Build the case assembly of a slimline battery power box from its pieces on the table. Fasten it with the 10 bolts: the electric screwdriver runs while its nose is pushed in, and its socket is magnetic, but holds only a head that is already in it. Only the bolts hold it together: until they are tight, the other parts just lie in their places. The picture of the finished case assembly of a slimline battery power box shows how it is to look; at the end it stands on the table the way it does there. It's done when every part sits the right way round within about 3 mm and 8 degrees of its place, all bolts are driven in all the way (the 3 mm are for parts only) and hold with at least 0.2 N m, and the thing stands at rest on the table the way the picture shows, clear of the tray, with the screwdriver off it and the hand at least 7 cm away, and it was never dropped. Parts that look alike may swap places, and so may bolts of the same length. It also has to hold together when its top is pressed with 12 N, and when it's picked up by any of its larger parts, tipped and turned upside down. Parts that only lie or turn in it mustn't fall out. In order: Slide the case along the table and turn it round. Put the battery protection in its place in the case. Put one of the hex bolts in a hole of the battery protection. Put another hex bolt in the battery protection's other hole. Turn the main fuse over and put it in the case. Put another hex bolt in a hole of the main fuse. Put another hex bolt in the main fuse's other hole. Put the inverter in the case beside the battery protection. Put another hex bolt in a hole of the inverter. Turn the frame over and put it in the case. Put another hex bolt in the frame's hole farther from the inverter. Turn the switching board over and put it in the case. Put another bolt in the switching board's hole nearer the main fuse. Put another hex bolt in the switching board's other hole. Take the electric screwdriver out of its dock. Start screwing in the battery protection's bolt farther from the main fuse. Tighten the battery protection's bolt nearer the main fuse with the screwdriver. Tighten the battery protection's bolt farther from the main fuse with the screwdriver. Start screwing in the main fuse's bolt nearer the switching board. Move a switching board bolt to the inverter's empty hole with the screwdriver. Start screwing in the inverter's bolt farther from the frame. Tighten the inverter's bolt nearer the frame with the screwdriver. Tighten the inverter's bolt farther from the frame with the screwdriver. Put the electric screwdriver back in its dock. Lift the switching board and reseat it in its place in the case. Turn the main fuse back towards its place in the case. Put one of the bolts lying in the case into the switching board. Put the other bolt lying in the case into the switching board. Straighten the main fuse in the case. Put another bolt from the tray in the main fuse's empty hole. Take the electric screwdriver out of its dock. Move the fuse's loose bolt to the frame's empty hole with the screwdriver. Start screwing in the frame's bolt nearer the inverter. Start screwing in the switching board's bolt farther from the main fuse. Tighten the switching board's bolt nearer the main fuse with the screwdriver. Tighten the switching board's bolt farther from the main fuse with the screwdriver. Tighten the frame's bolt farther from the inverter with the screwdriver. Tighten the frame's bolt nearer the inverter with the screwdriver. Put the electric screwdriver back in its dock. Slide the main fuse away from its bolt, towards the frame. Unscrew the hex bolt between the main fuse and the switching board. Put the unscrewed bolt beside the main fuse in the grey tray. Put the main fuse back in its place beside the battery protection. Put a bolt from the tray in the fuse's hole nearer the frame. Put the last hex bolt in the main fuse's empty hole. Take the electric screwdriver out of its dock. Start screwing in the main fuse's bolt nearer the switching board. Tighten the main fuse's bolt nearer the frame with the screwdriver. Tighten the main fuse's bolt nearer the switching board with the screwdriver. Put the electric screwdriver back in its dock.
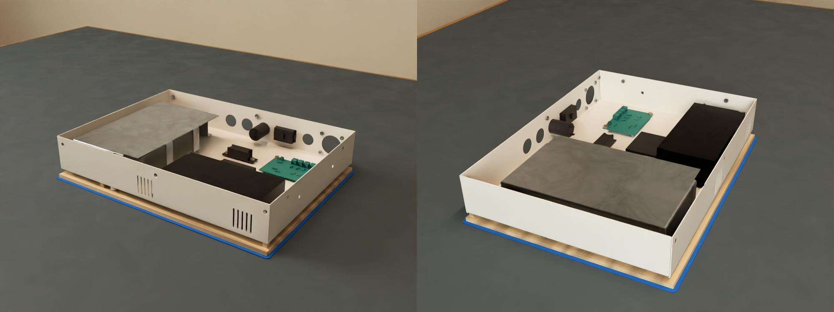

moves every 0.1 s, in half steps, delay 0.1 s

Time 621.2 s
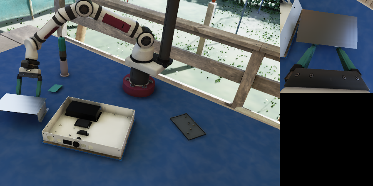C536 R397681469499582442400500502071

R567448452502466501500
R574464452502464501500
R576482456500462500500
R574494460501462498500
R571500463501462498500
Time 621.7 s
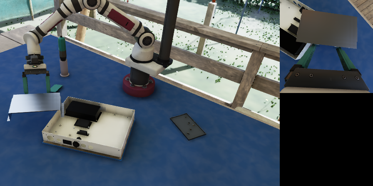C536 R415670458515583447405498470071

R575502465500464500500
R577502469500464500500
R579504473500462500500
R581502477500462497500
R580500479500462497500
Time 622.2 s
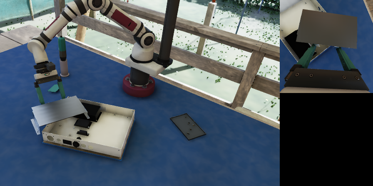C536 R435671449532585457421499439071

R576500484500462497500
R575502488500464497500
R576502491498464496500
R576500494498462496500
R576500498498462496500
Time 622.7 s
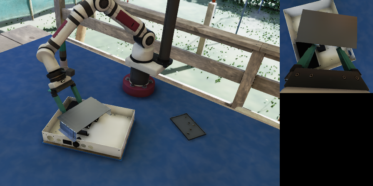C536 R455672445545584471446500416071

R574500500498464496500
R568500502499466494500
R561502505499470494500
R545510506498478496500
R531516505500484497500
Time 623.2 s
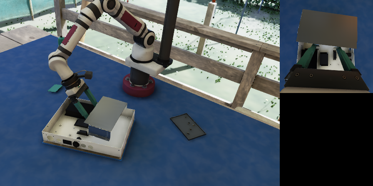C536 R474672445554583487476500403071

R516520505
R503518502500498497500
R499510502
hold
hold
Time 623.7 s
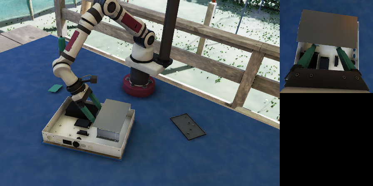C536 R478677446556582491483500401071

hold
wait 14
R501504498500500497500
R505512496498500496500
R507518497498500496500
R503524500
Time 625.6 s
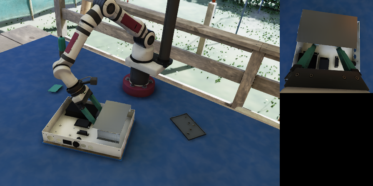C536 R478679446557582490483500401071

R502526501
R500526500498500499500
R502524501
R500522500
R500514500
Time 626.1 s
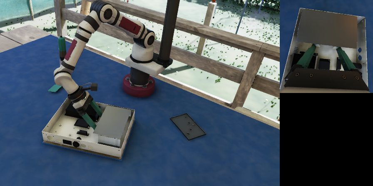C536 R479686446558581490483500401071

R500506500
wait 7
R500500500
hold
R500500500
R498500499
R498502499
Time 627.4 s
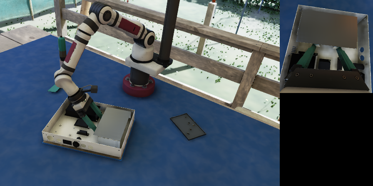C536 R479688446558581490483500401071

R499502502
R499502502500500500500
R500502500
R502502501
R502502501
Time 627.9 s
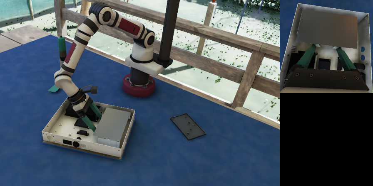C536 R478689446557581490483500401071

hold
R500502500
R500504500
hold
R500506500
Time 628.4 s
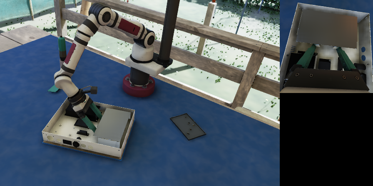C536 R479689446558581490484499401071

R500508500
R500498500500500500500
hold
hold
hold
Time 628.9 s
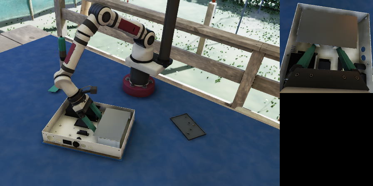C536 R479689446558581490483499401071

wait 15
R500500500500500500500
R500500503
R501498506
hold
hold
R500500500501500498500
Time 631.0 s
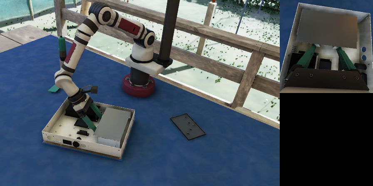C536 R479689447557581490484499401071

hold
hold
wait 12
R500500500502500501514
R500500500502500501508
hold
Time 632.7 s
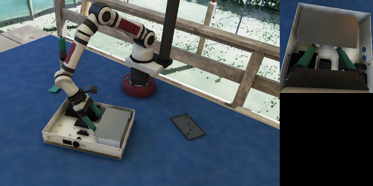C536 R479689447557581490484499401071

hold
hold
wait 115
R494490501
R483474503
R476466502
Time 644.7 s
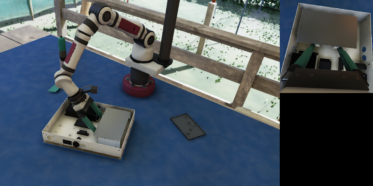C536 R478688447557581490484500401079

R479466502
R486458502
R490442503500498500494
R509434501502486501500
R539436501503468502468
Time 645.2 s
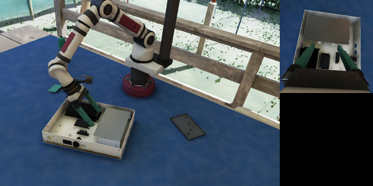C536 R473677447557582490484500401079

R562458500503452502500
R576490501504442505464
R579510503504438505500
R577518506505436504500
R570518509503436502500
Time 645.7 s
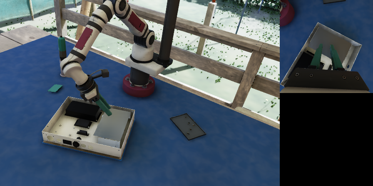C536 R489669448551584517527503404024

R565516513503436502500
R561514517505438504500
R559512518505438504500
R555510516503438502500
R550508516504438501500
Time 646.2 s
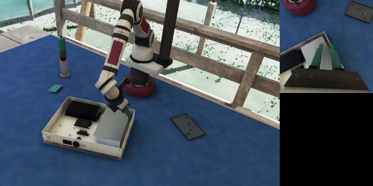C536 R506673451529584545576509436024

R547506517506438502500
R545506516506438502500
R545506513506438502500
R545504513506438502500
R543502512505438504500
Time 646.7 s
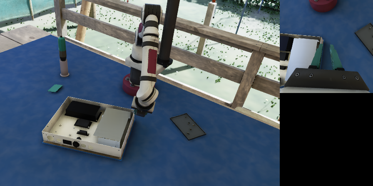C536 R519675455495582557599513490024

R539502511506438505500
R539500508508438503500
R541500505509440504500
R545498503508440506500
R545496503508438506500
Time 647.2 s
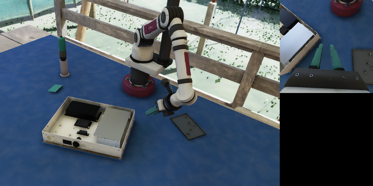C536 R530675458459577549586515548024

R545496503508440506500
R546496504510440507500
R550494506510440507500
R552494506509440509500
R555494506507440510500
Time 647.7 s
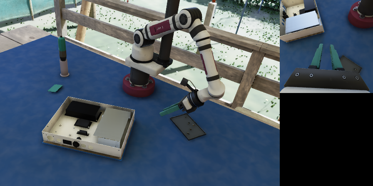C536 R543674459432570523544514589024

R559492508509438511500
R560492509509438511500
R562492510508440513500
R565492513505440514500
R570490516505440514500
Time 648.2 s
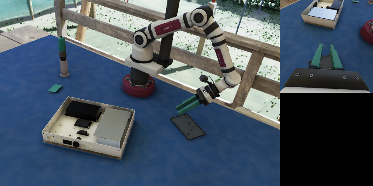C536 R560672461422561484487509599024

R570506519505444514500
R566532521505448514500
R550552516502462511500
R524564508502482504500
R506558502
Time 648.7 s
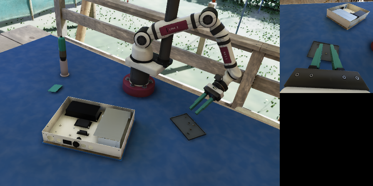C536 R577676466431552449441500581024

R500544503501500498500
R499526502
R500510500
R500502500
hold
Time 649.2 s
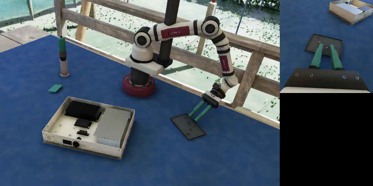C536 R578686466432552448439499580024

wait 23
R500500500500500500487
R497504500
R493506503500498500500
R493508503
R496510499
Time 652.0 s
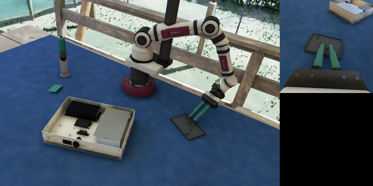C536 R577687466432552448439499579011

R495510496
R495510496
R494510498
R494510498
R495508496
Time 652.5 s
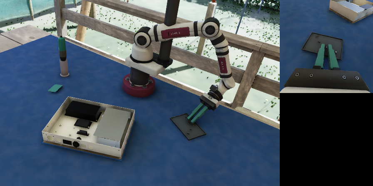C536 R576690466432552448439499579011

R497506498
R497506498
R497506498
R498504499
R498504499
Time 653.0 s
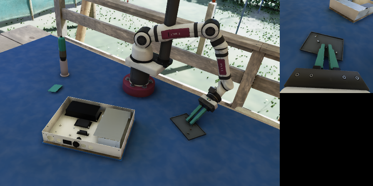C536 R575691465432552448439499579011

R500500500
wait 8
R500500500500500500489
hold
R502500501
hold
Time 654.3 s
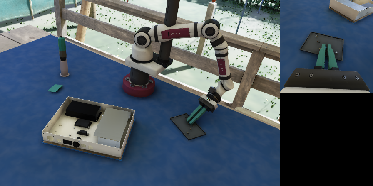C536 R575691465432552448439499579006

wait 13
R500498500
R500484497498502499500
R498470496497504498500
R491470491493516493500
R485476484485528487500
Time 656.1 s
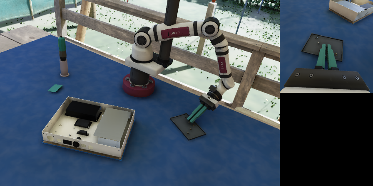C536 R575688465432553448440501580006

R479480475477538481500
R472484470471546479500
R471488469471550479500
R472488470471550479500
R471488472470550480500
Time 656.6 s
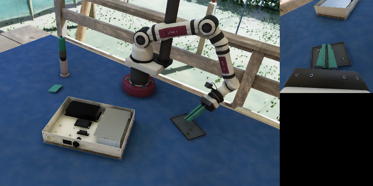C536 R569683458426556464475527593006

R468488472469550482500
R468488472467550484500
R467486474469552485500
R467486474468552486500
R469488475468552486500
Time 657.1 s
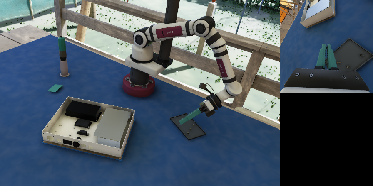C536 R560680451423562483525553581006

R468492476468552489500
R468496476469552492500
R465498477469552492500
R462498477469552492500
R464498479469552495500
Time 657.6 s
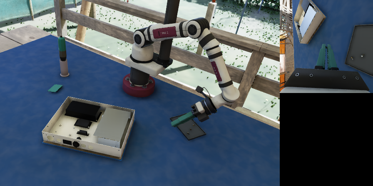C536 R551678444427568502563567539006

R466498478471552496500
R465498480471554496500
R462496477471554499500
R459496478471556499500
R459496478472556502500
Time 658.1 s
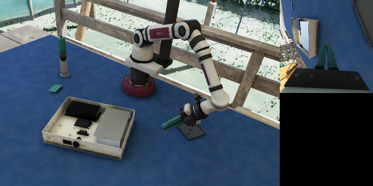C536 R541677438435574518572568484006

R459496478473554503500
R461496479473554503500
R458494479473556503500
R456492478475556504500
R455494480476556505500
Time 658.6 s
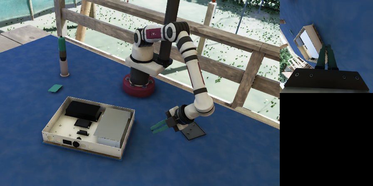C536 R530676432447579530549558435006

R454494481475556507500
R453494483475556507500
R453492483478558506500
R452492485480558508500
R451492486481558509500
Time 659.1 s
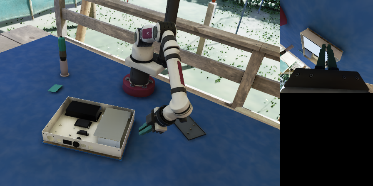C536 R517674427461584537502541409006

R451494486481558509500
R449494485481558509500
R448496487481558509500
R448498490484558508500
R447500491486558509500
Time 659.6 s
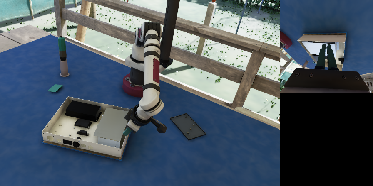C536 R503673424476589539449523417006

R445502494486558509500
R445502494486560509500
R444500496487560511500
R442500498489560509500
R442500498490560507500
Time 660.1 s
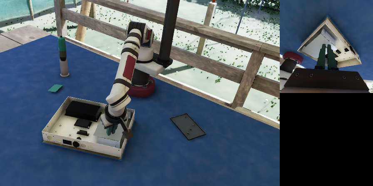C536 R488673422491593537411509456006

R441500499491558509500
R442500502491556509500
R449500502493550507500
R458502499494540505500
R473510500496526505500
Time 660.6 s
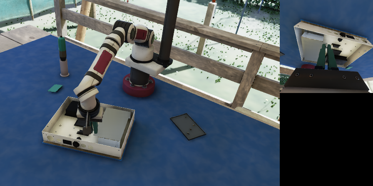C536 R473673423503595530400501508006

R487518501498512503500
hold
R498504499500500500500
hold
hold
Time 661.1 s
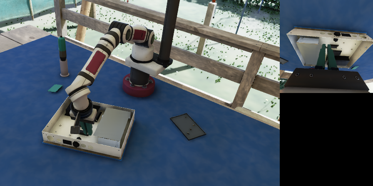C536 R469675423505596528402499520006

hold
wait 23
R502494501
R503474500
R513462502500494493500
R542474506500480480500
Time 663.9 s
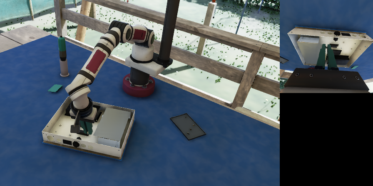C536 R470673422505596528402499520006

R572490510498468469500
R592502513495460459500
R603504515492458453500
R606506518491458451500
R606506520488458449500
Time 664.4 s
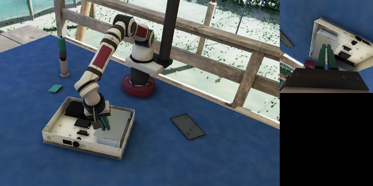C536 R489670425524593529404528490006

R610504523483460448500
R611500524480462449500
R612502527478466449500
R612504530475468450500
R608502529469470450500
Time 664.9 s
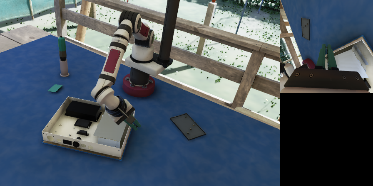C536 R518672431553580529436560452006

R608500529464474451500
R606496530461480452500
R606494535457482454500
R601498538452486460500
R595506542449490465500
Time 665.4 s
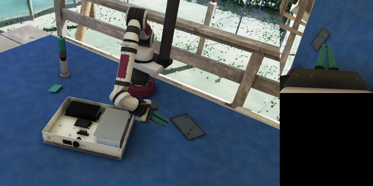C536 R548671440577560521478556420006

R585520547443494473500
R568538552445498484500
R547554554450498498500
R528562553457498508500
R511560543472496512500
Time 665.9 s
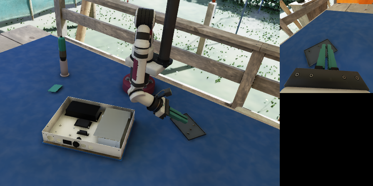C536 R569678453588548499491514401006

R502550528486496509500
R499536512
R499522504
R499510502
hold
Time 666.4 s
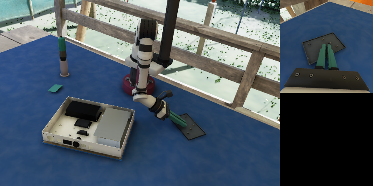C536 R570690459585552494493500400006

hold
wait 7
R501502498
hold
R498502499
R498504499
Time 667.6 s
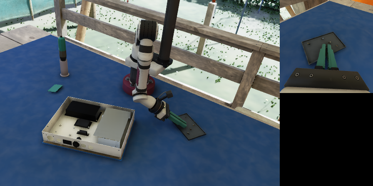C536 R570691459585553494493500400006

hold
R500502500
R500502500
R502502501
R502502501
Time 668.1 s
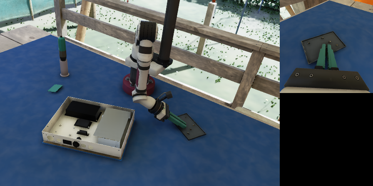C536 R570691459585553494493500400006

R499504502
hold
R500500500
hold
hold
